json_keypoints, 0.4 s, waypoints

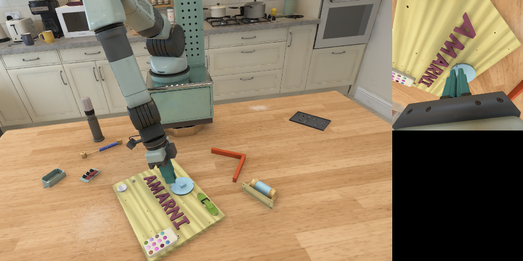R 393 -70 58, 13 19 -97, -96 28 -7, 6. Camera 945 -31 575, -84 8 -54, 13 99 -7
{"arm": {"points": [377.5, -93.2, 174.6, 405.2, -74.0, 58.7, 380.2, -66.7, 56.9]}}

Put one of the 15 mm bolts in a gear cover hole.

{"arm": {"points": [376.1, -101.7, 169.3, 400.9, -81.6, 53.2, 381.8, -76.1, 51.7]}}
